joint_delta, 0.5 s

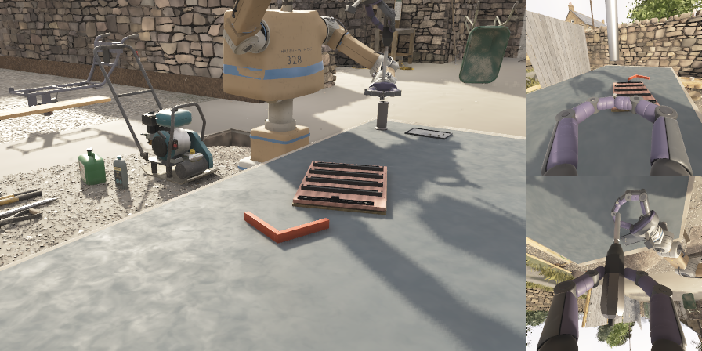R joints 135 31 -95 85 -68 34 10, 478 -124 1149, 32 53 -79, -87 49 -2, 22, tips 0 -19 146, 0 20 145. L joints 62 17 -84 92 6 -6 150, 482 -124 949, 41 -91 -1, -91 -41 0, 0, tips 0 7 129, 0 -6 130. Torso joints 407. Base. Camera 1080 -1542 1196, -57 75 -33, 80 60 0

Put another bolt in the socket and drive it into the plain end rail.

R460533515575525445523485t500533482i500456471 L499499500500501500499501t500497499i500505497 B500500500
